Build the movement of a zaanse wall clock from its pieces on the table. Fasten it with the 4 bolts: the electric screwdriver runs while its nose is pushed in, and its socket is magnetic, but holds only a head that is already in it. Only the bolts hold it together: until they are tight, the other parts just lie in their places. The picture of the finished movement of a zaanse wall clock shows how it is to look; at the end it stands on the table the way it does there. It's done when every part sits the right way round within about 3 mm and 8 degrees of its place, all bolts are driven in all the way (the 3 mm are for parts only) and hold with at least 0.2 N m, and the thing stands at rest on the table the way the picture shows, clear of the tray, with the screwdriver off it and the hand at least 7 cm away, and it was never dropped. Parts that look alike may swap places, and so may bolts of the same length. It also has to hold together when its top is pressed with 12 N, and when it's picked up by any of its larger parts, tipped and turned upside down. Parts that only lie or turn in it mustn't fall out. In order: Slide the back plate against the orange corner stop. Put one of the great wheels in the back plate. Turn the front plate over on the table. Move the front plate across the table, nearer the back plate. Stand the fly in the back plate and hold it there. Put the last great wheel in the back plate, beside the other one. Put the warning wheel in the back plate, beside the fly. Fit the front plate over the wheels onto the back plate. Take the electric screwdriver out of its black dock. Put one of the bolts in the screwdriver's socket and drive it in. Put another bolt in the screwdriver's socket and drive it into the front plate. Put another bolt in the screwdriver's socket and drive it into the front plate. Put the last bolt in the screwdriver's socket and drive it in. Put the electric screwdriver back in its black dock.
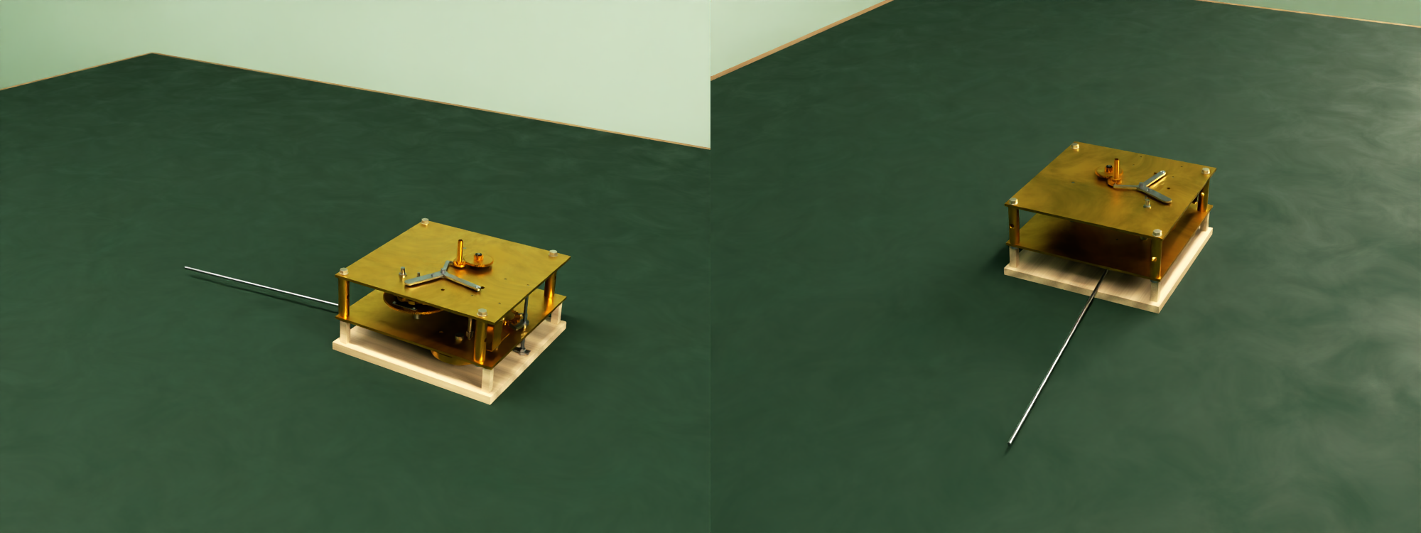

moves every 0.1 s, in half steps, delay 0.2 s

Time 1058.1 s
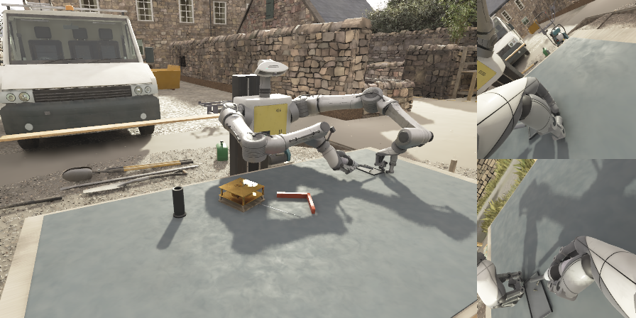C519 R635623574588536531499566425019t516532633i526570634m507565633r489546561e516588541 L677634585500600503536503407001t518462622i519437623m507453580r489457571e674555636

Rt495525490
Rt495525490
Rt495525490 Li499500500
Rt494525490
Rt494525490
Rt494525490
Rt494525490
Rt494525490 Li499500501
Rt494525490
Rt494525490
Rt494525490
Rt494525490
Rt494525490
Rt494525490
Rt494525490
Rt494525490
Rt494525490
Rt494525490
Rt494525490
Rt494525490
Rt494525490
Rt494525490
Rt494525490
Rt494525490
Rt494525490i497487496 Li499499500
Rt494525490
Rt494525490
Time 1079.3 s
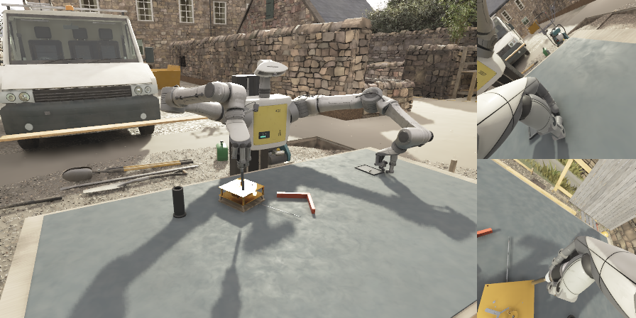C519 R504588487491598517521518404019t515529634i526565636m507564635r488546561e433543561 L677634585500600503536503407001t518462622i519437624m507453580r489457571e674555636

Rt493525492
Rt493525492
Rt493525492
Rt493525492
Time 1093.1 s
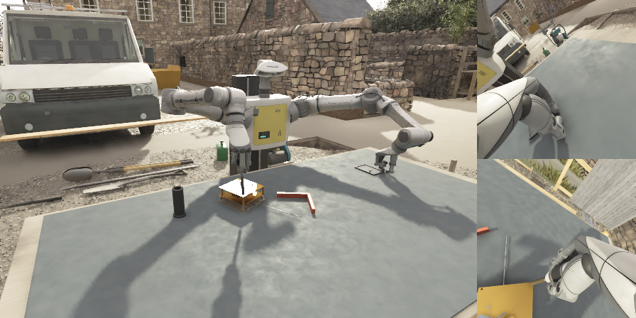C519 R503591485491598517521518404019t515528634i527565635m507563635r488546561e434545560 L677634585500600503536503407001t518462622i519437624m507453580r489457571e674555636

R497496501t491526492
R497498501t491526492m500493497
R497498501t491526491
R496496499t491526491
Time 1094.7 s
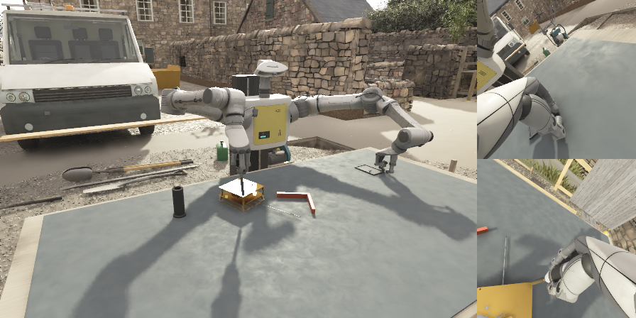C519 R503592485492598517521518404019t515528633i527564635m508563635r488546561e433545560 L677634585500600503536503407001t518462622i519437624m507453580r489457571e674555636

Rt491526491
Rt491526491
Rt491526491i497484494m499493497
Rt491526491
Rt491526491
Rt491526491i495485494
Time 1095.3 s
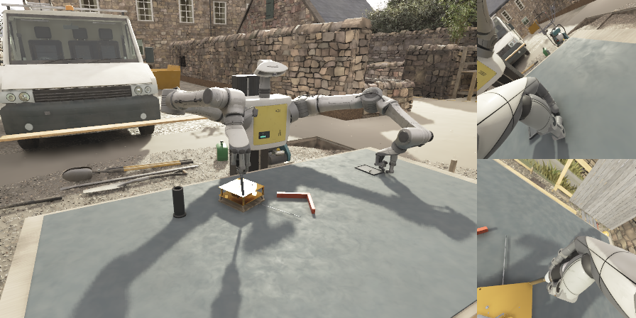C519 R503592485492598517521518404019t515528633i527564635m508563635r488547561e433545560 L677634585500600503536503407001t518462622i519437624m507453580r489457571e674555636

Rt491526491
Rt491526491
Rt491526491i496484494
Rt491526491
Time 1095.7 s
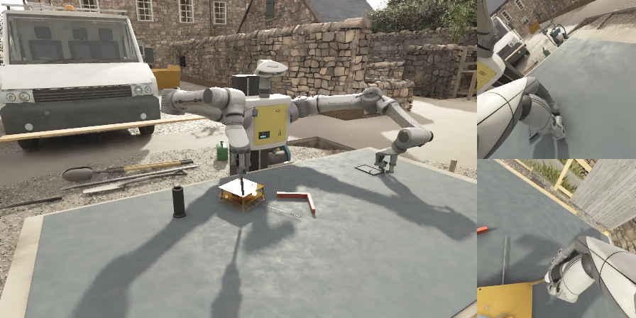C519 R503592485492598517521518404019t515528633i527564635m507563635r488547561e433545560 L677634585500600503536503407001t518462622i519437624m507453580r489457571e674555636

Rt491526492
Rt491526492
Rt491526491
Rt491526491
Rt491526491
Rt491526491
Rt491526491
Rt491526491
Rt491526491
Rt491526491
Rt491526491
Rt491526491
Rt491526491
Rt491526491
Rt491526491
Rt491526491
Rt491526491
Rt491526491
Rt491526491
Rt491526491
Rt491526491
Rt491526491
Rt491526491
Rt491526491
Rt491526491
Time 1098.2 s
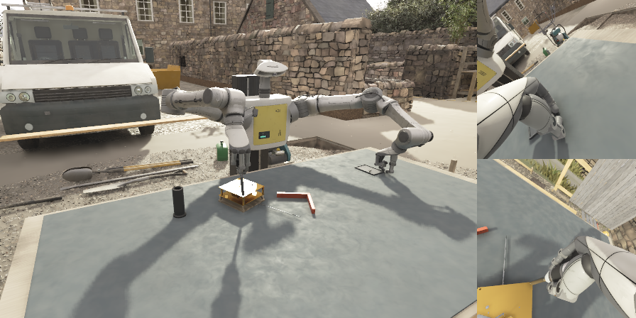C519 R503592485492598517521518404019t515528633i527565636m507563635r488546561e433545560 L677634585500600503536503407001t518462622i519437624m507453580r489457571e674555636

Rt491526491
Rt491526491
Rt491526491
Rt491526491
Rt491526491
Rt491526491
Rt491526491
Rt491526491
Rt491526491
Rt491526491
Rt491526491
Rt491526491
Rt491526491
Rt491526491
Rt491526491
Rt491526491
Rt491526491
Rt491526491
Rt491526491
Rt491526491
Rt491526491
Rt491526491
Rt491526491
Rt491526491
Rt491526491
Rt491526491
Rt491526491
Rt491526491
Rt491526491
Rt491526491
Rt491526491
R501496503497500501500t491526491 Li499499501
Rt491526491
R501496506496500502500t491526491
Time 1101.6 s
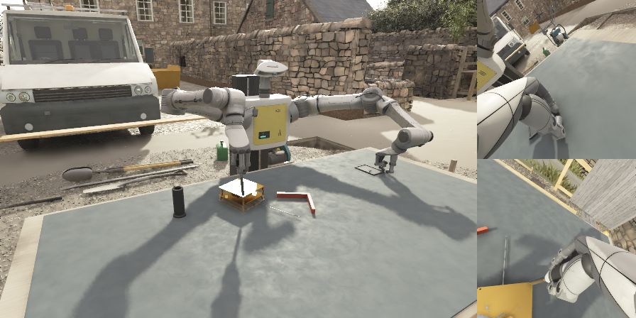C519 R503592485492598517521518404019t515528633i527565636m507563635r488547561e433545560 L677634585500600503536503407001t518462622i519437624m507453580r489457571e674555636

R504498508492500504500t491526491
R505498511489500505500t491526491
R506496513489500505500t491526491
R504496512491500503500t491526491
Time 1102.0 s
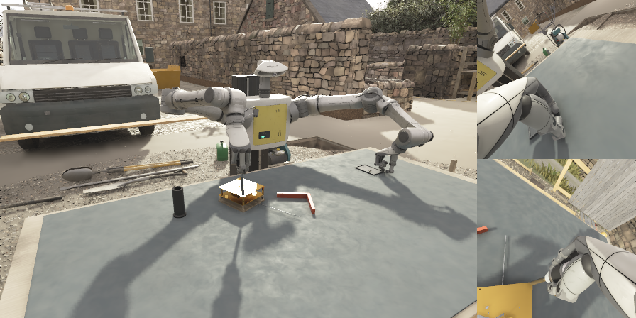C519 R503592485490599514521516403019t515528633i527564636m507563635r488547561e433544561 L677634585500600503536503407001t518462622i519437624m507453580r489457571e674555636

R505496511491500503500t491526491 Li499499500
R503496509492500504500t491526491
R503496507t491526491
R501496506497500501500t491526491
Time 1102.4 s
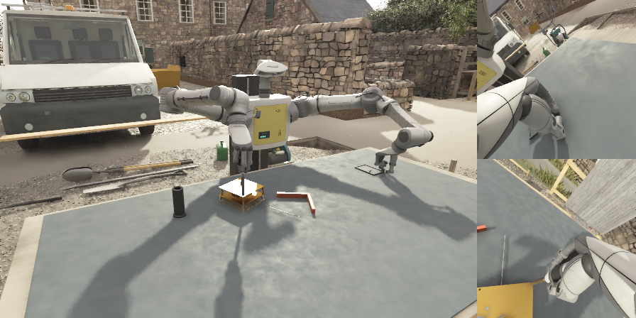C519 R504591487488599508520510403020t515528633i527564636m507563635r488547561e432544562 L677634585500600503536503407001t518462622i519437624m507453580r489457571e674555636

Rt491526491
Rt491526491
Rt491526491
Rt491526491
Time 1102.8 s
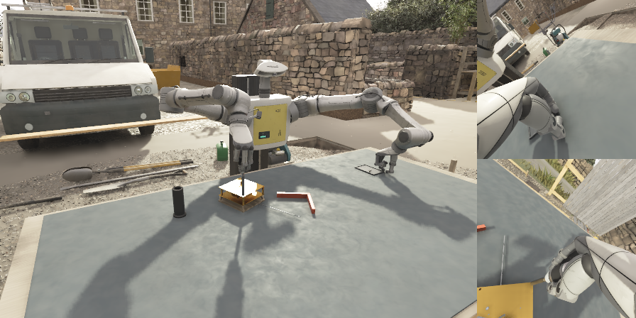C519 R505591488487599506520508402019t515528633i527564636m507563635r488547561e431543562 L677634585500600503536503407001t518462622i519437624m507453580r489457571e674555636

Rt491526491
Rt491526491 Li499499501
R499500502t491526491
R499504502t491526491
R499508502t491526491
R500510500t491526491
R500510500t491526491
R499508502t491526491
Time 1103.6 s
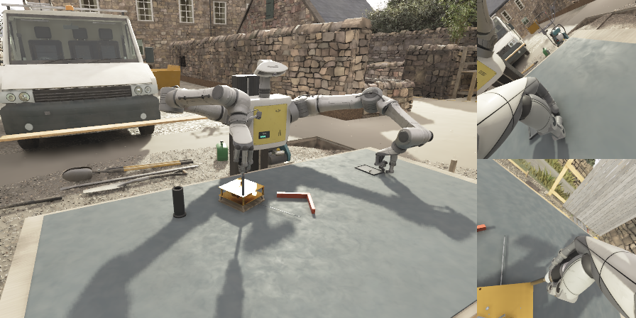C519 R505592488487599505520508402019t515528633i527564636m507563635r488546560e431544562 L677634585500600503536503407001t518462622i519437624m507453580r489457571e674555635

Rt491527491
R499508502t491527491
Rt491527491
R499510502t491527491
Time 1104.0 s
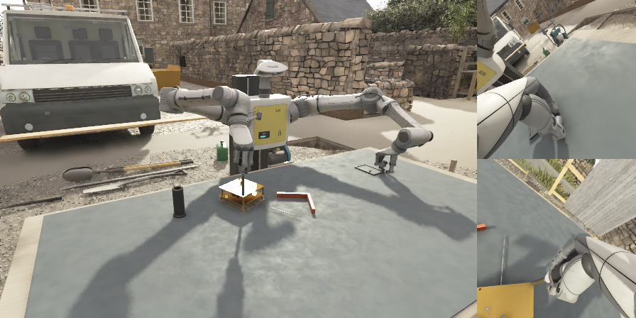C519 R505592488486599505520508402019t515528633i526564636m507563635r488546560e431544562 L677634585500600503536503407001t518462622i519437624m507453580r489457571e674555635

Rt491527491
Rt491527491
Rt491527491
Rt491527491
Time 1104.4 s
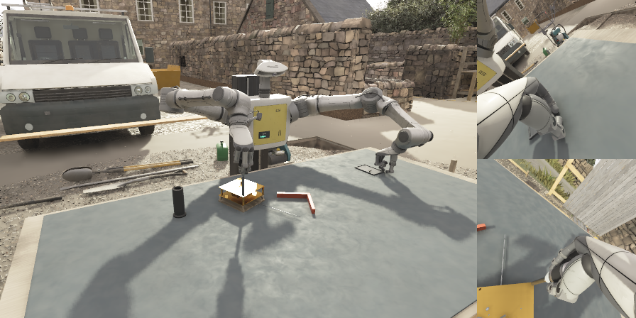C519 R505593488486599505520508402019t515528633i526564636m507563635r488546560e431544562 L677634585500600503536503407001t518462622i519437624m507453580r489457571e674555635

R499508502t491527491
R499510502t491527491
Rt491527491
Rt491527491
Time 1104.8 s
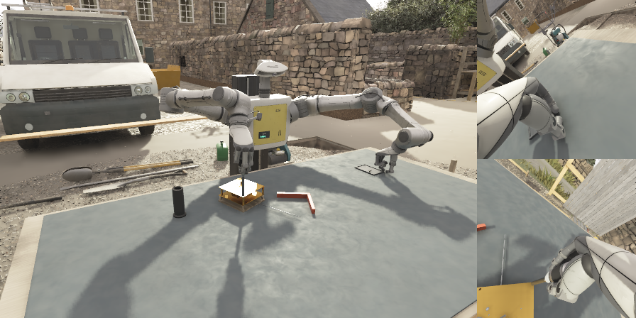C519 R505593488486599505520508402019t515528633i526564636m507563635r488546560e432544562 L677634585500600503536503407001t518462622i519437624m507453580r489457571e674555635

Rt491527491
Rt491527491 Li499498500
Rt491527491
R497510501t491527491
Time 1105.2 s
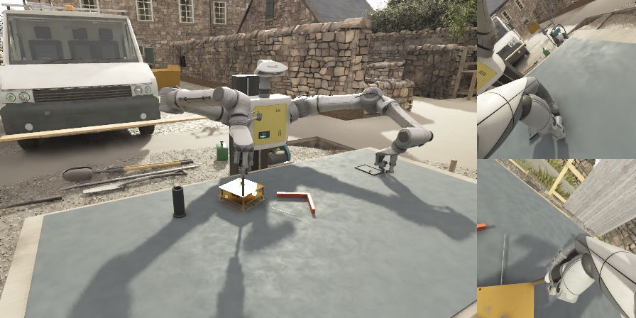C519 R505593488486599505520508402019t515528633i526564636m507563634r488546560e432544562 L677634585500600503536503407001t518462622i519437624m507453580r489457571e674555635

Rt491527491m500494498
Rt491527491i497485494
Rt491527491 Li499499501
Rt491527491
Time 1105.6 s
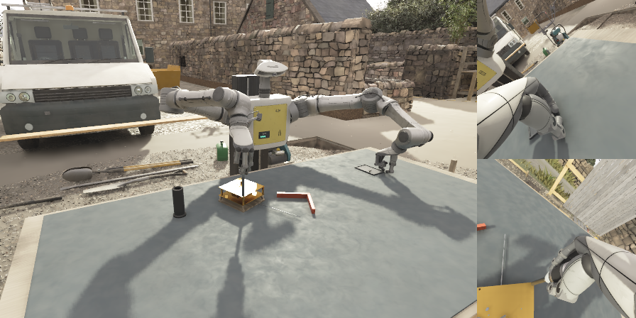C519 R505593488486599505520508402019t515527633i526564635m507563635r488547560e432544562 L677634585500600503536503407001t518462622i519436623m507453580r489457571e674555635

R498510503t491527491
Rt491527491
R499510502t491527491 Li499499501
Rt491527491
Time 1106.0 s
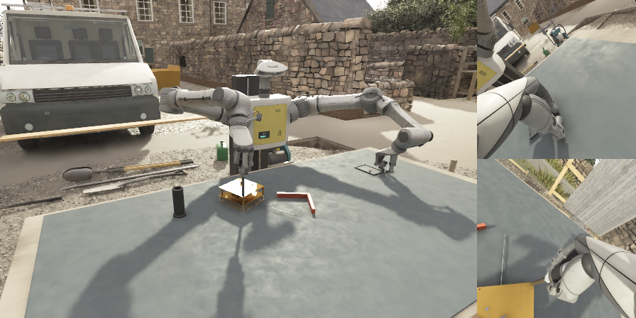C519 R505593488486599505520508402019t515528633i527564635m508563635r488547560e431544562 L677634585500600503536503407001t518462622i519436624m507453580r489457571e674555635

R499510502t491527491
Rt491527491
R499512502t491527491
Rt491527491
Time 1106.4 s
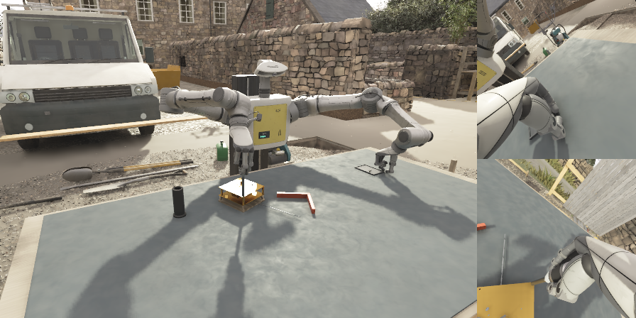C519 R505593488486599505521508402019t515527633i527563635m508563635r488547560e431544562 L677634585500600503536503407001t518462622i519437624m507453580r489457571e674555635

Rt491527491
Rt491527491
Rt491527491
R497510501t491527491
Rt491527491
Rt491527491
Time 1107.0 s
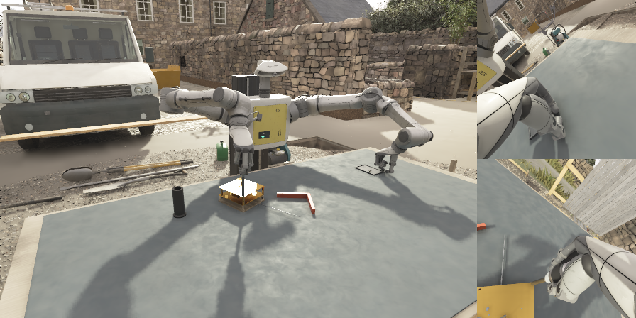C519 R505594488486599505520508402019t515527633i527563635m508563635r488547560e432544562 L677634585500600503536503407001t518462622i519437624m507453580r489457571e674555635

Rt491527491
Rt491527491
Rt491527491
Rt491527491
Rt491527491
Rt491527491e496588473
Rt491527491
Rt491527491
R496512502t491527491
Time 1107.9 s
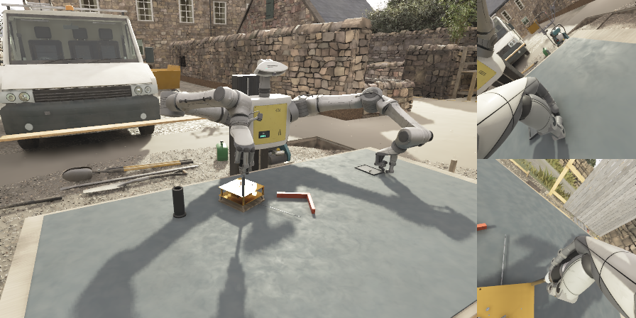C519 R505593488485599505521508403019t515527633i527563635m508563635r488547560e432547560 L677633585500600503536503407001t518462622i519436624m507453580r489457571e674555635

Rt503528492i496486495m498490495
Rt503528492
Rt503528492
Rt503528491m500491495
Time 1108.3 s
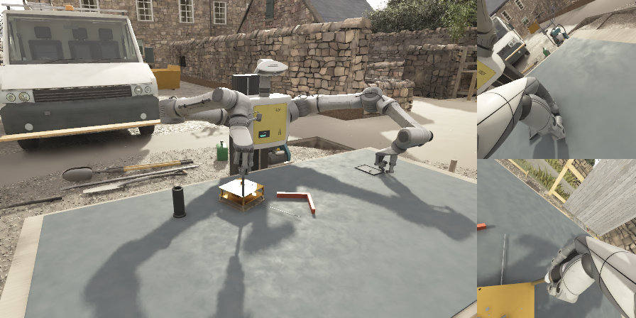C519 R505594488487599505520508402019t515527634i527564635m507562634r488547560e431555559 L677634585500600503536503407001t518462622i519437624m507453580r489457571e674555635

Rt503528491i496485494
Rt502528491
Rt502528491
Rt502528491
Rt502528491
Rt502528491
Rt502528491
Rt502528491
Rt502528491
Rt502528491m499492496
Rt501528491
Rt501528491
Rt501528491
Rt501528491
Rt501528491
Rt501528491
Rt501528491
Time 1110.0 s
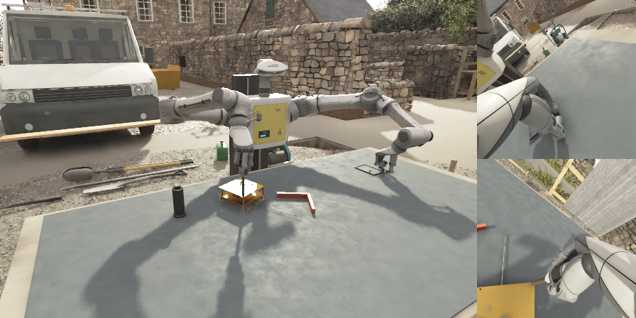C519 R505594488487599505520508402019t515528634i526564636m506562634r488546560e431555559 L677634585500600503536503407001t518462622i519437624m507453580r489457571e674555635

Rt500528491
Rt500528491
Rt500528491
Rt500528491
Rt500528491
Rt500528491
Rt499528491
Rt499528491
Rt499528491
Rt499528491
Rt499528491m500493497
Rt499528491 Li499500500
Rt499528491
Rt498528491
Rt498528491
Rt498528491
Rt498528491
Rt498528491
Rt498528491
Rt497528491
Rt497528491
Rt497528491
Rt497528491
Rt497528491
Rt497528491
R497510501t497528491
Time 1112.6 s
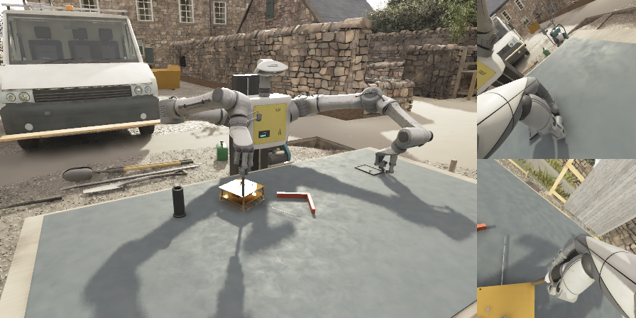C519 R505594488487599505520508402019t515528634i526564636m506562634r488546560e431555559 L677634585500600503536503407001t518462622i519437624m507453580r489457571e674555635

R497508501t496528491
R497504501t496528491
R497502501t496528491
R499498502t496528491
R499494502t496528491
R499488502t496528491m500493497
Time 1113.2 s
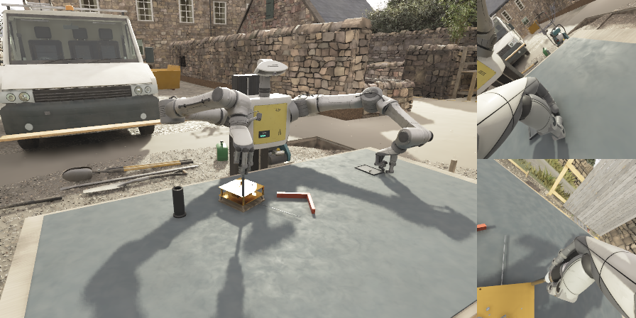C519 R505593488487599506520508402019t515528634i526564636m506562634r488546560e431554559 L677634585500600503536503407001t518462622i519436624m507453580r489457571e674555635

R499484502t495528491 Li500500501
R499482502t495528491
Rt495527491
Rt495527491
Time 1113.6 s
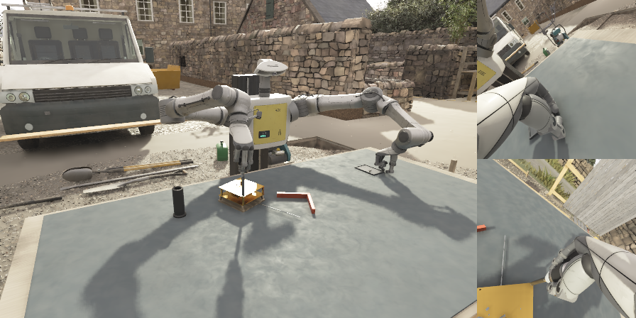C519 R505591488487599506520508402019t515528634i526565636m506562635r488546560e431554559 L677634585500600503536503407001t518462622i519436624m507453580r489457571e674554635

Rt495527491 Li499500500
Rt495527491
Rt494527491
Rt494527491
Rt494527491m500493497
Rt494527491
Rt494527491
Rt494527491
Rt494527491
Rt493527491
Rt493527490
Rt493527490
Rt493527491 Li500501500
Rt493527491
Rt493527491
Rt493527491
Rt492527491
Rt492527491
Rt492527491
Rt492527491m500494497
Rt492527490
Rt492527490
Rt492527491 Li499501500
Rt491527491
Rt491527491
Rt491527491
Rt491527491
Rt491527491
Rt491527491
Rt491527491
Rt491527491
Rt491527491
Rt491527491
Rt491527491
Rt491527491
Rt491527491
Rt491527491
Rt491527491
Rt491527491
Rt491527491
Rt491527491
Rt491527491 L497496501
Rt491527491m500494498 L498486499
Rt491527491 L498474499500504500500
